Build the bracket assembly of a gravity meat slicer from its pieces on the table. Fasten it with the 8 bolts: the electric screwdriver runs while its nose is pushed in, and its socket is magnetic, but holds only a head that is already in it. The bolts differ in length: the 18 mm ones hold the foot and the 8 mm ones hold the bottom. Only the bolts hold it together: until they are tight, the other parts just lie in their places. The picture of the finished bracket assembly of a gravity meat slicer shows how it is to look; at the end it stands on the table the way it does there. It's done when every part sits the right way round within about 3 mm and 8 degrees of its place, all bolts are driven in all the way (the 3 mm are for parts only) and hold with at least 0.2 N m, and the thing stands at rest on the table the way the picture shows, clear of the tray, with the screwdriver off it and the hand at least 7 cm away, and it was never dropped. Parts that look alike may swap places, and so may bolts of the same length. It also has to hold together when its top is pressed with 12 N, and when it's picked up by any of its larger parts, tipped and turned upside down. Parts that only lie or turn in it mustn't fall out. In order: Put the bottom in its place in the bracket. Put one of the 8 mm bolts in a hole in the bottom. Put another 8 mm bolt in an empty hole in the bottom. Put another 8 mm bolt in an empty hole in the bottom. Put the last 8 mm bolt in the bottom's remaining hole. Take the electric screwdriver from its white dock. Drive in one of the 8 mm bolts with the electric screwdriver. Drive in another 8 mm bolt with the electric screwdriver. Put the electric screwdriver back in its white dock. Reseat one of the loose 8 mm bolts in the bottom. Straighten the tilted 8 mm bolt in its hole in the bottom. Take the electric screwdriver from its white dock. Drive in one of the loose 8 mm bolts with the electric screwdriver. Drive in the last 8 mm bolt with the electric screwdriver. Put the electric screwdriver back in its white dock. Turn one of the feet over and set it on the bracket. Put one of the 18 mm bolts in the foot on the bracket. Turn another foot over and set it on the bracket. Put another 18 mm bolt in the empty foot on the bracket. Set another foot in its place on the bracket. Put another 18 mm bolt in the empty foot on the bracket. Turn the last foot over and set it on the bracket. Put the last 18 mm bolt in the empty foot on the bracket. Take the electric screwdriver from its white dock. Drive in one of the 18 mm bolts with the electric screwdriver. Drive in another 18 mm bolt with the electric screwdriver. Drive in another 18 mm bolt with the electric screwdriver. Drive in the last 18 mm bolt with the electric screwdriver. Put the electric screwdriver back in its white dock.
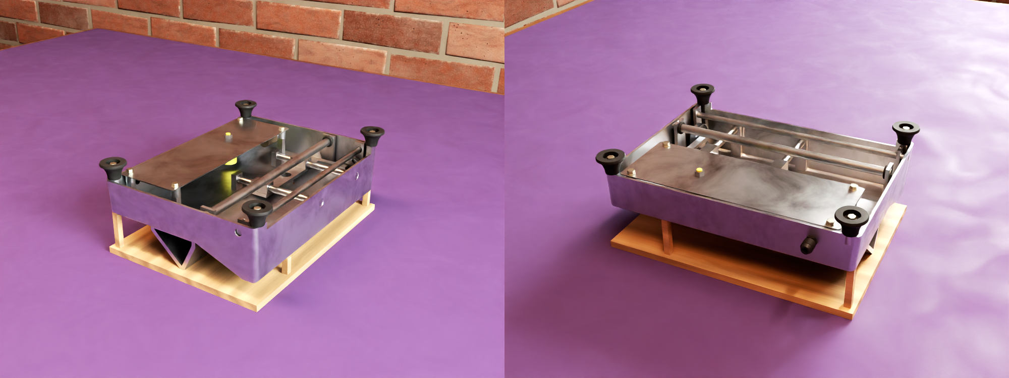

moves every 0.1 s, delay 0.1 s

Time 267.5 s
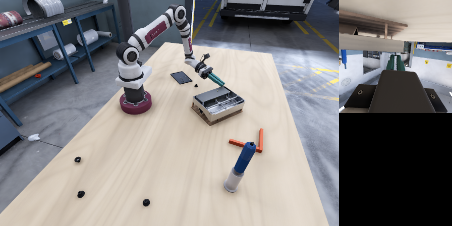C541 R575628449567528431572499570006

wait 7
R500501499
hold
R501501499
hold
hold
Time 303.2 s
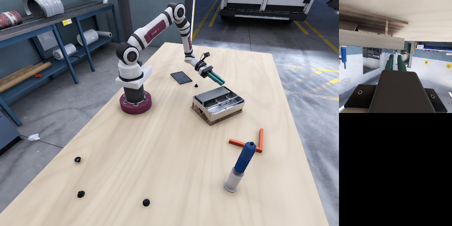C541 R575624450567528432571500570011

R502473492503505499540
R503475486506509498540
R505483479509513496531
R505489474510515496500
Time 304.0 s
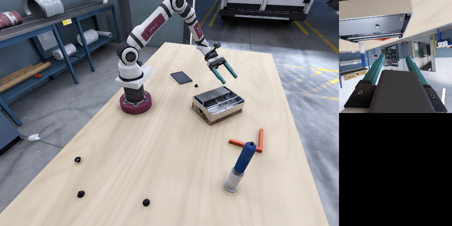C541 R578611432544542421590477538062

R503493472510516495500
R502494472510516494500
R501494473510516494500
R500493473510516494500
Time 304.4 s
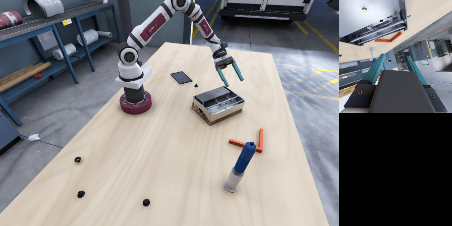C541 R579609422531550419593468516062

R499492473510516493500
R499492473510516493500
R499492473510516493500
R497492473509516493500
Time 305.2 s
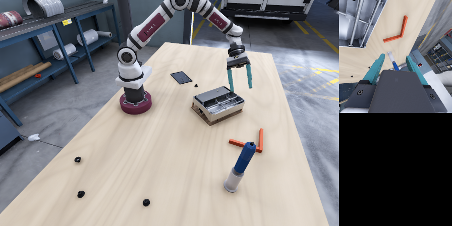C541 R577603399507569428579453462062

R494494474508516492500
R495493475508516492500
R495491474508516492500
R495492474508515491500
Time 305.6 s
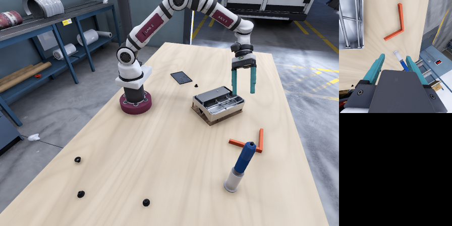C541 R574600387498579438559451436062

R495493475508515491500
R494492475507516491500
R494491475507516491500
R493492474507516490500
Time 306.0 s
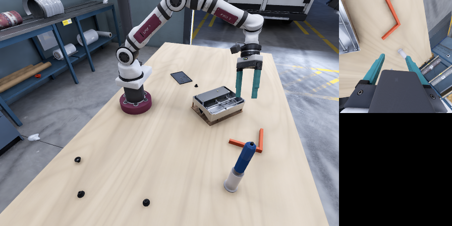C541 R572597377496585447539452421062

R493493473507516490500
R492492473506516490500
R491492474506516490500
R490492475506516490500
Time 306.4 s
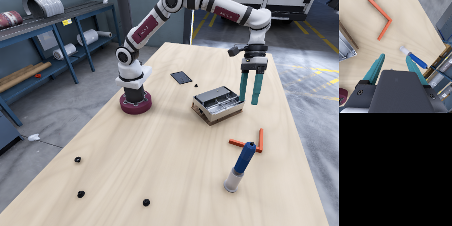C541 R569594366498590457513457410062

R489492475506516490500
R489491475506516490500
R489490475505515490500
R488490476505516490500
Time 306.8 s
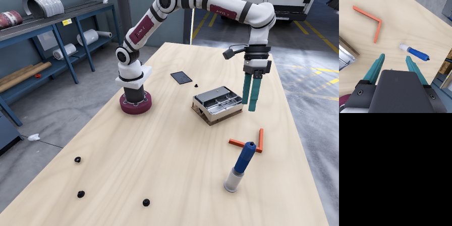C541 R565590356503594466485466407062

R487491476505516489500
R486491475505516489500
R486491474504516489500
R485491474504516489500
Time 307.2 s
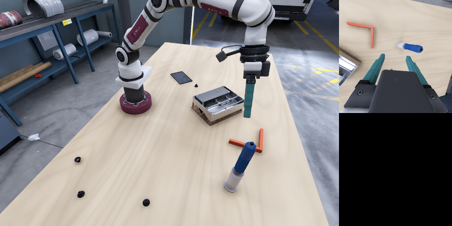C541 R559586345510595471459478411062

R484491475504516489500
R484491475503515489500
R484491476503515489500
R486494480503513491500
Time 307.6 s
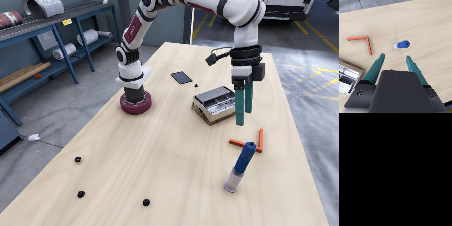C541 R552582333521594474435493424062

R489497484502510493500
R494502488501507495500
R498507491500504497500
R500508494500502499500
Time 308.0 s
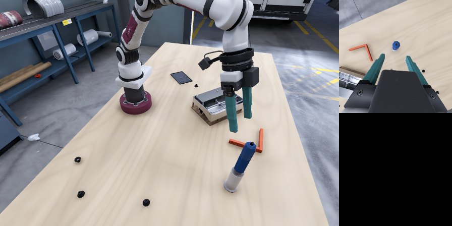C541 R549582328525593474427500431062

R501507496
R501506498
R501505499
R501504499
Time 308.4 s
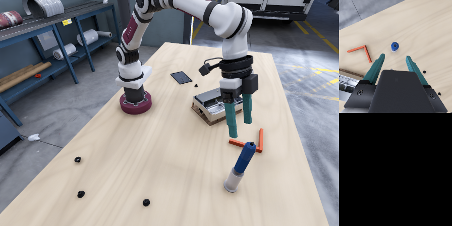C541 R549585327525593473427500432062

R501503499
hold
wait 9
R500501500
R501504499500497500500
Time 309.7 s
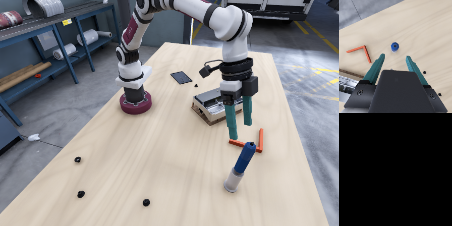C541 R549586326525593473427500432062

R502508498500494500500
R503512497500490500500
R504518495500488500494
R507526493500487499500
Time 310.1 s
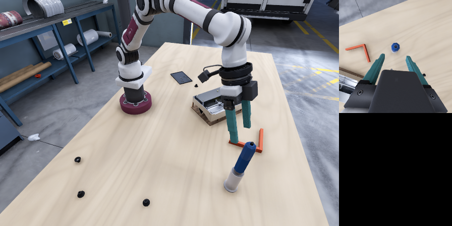C541 R550589326527593475433500426062

R509534492500489499500
R510536492500493500494
R510533493499496500494
R508527495499498500494
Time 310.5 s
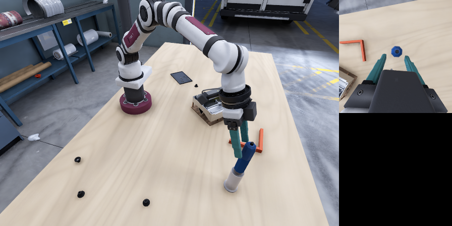C541 R553602323531593480445501417053

R506519496500500499494
R504513497
R503509497
R502507498499500500500
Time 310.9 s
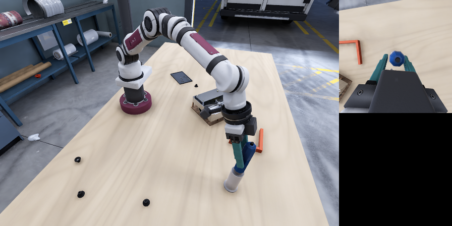C541 R556611321532593481446501416044

R502504499
R501503499
R501502499
R501502499
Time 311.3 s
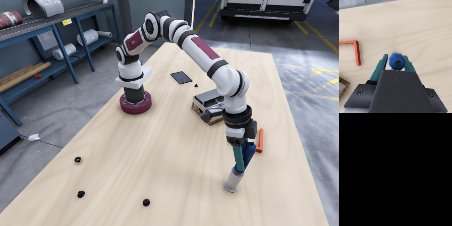C541 R557613320531593480446500416044

hold
hold
hold
R500501500
hold
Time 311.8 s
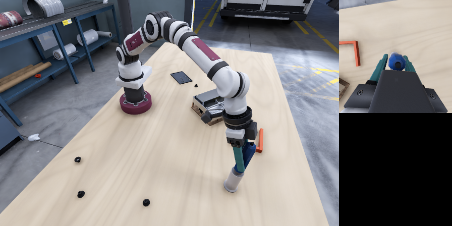C541 R557614320532593480446500416044

hold
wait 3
R500500500500500500460
R500500500500500500460
R500500500500500500462
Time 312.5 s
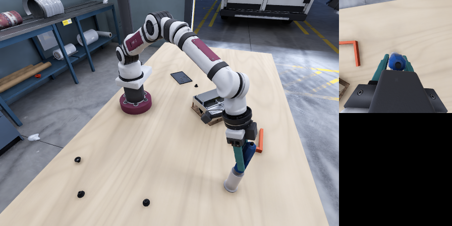C541 R557614320532593480446500416031

hold
R500498500
R500495500
R500488500
R500480500
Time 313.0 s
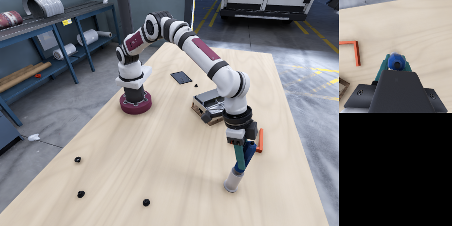C541 R557612320531593480446500416030

R500472500
R501465501
R501461501
R501463500
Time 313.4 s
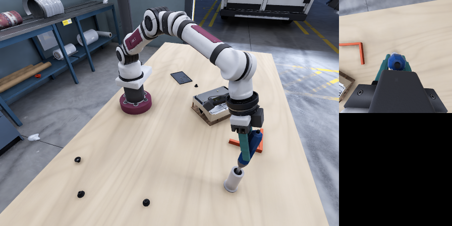C541 R557601320531593480446500416030

R500468499
R500476499
R501483498
R501487498
